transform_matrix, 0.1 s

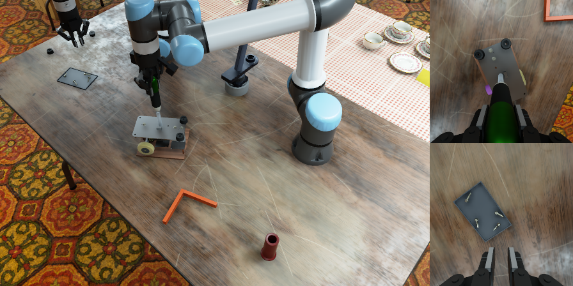R 383 -517 951, 0 1 -100, -97 25 0, 16. L 416 -5 1052, 0 0 -100, 96 27 0, 31. Camera 925 739 1859, -46 -43 -78, -68 73 0
right matrix: -0.250 -0.968 -0.001 0.383 -0.968 0.250 0.007 -0.517 -0.006 0.002 -1.000 0.951; gripper: 0.016
left matrix: -0.269 0.963 0.002 0.416 0.963 0.269 -0.004 -0.005 -0.005 0.001 -1.000 1.052; gripper: 0.031

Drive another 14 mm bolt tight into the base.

left matrix: -0.268 0.963 0.002 0.415 0.963 0.268 -0.008 -0.005 -0.008 0.000 -1.000 1.048; gripper: 0.001
